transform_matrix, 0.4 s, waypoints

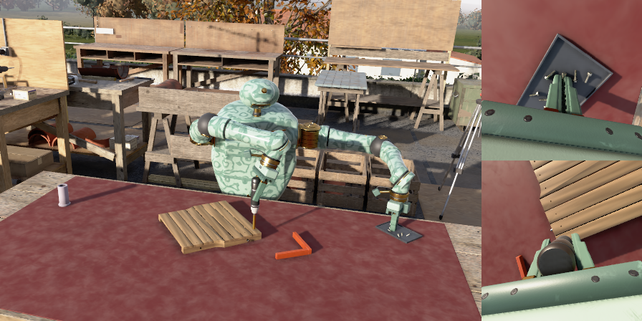R 595 -25 167, 11 -36 -93, -96 -27 -1, 32. L 527 527 15, 0 -1 -100, -80 60 0, 3. Base. Camera 2092 -129 826, -94 3 -33, 2 100 3
right matrix: 0.244 -0.964 0.107 0.595 -0.893 -0.266 -0.364 -0.025 0.379 -0.007 -0.925 0.167; gripper: 0.032
left matrix: -0.604 -0.797 -0.002 0.527 -0.797 0.604 -0.007 0.527 0.007 -0.002 -1.000 0.015; gripper: 0.003
base: 0.000 0.000 0.000

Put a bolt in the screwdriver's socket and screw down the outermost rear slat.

right matrix: 0.244 -0.964 0.102 0.595 -0.892 -0.265 -0.366 -0.026 0.380 -0.002 -0.925 0.164; gripper: 0.000
left matrix: -0.604 -0.797 -0.002 0.527 -0.797 0.604 -0.008 0.527 0.007 -0.003 -1.000 0.014; gripper: 0.000
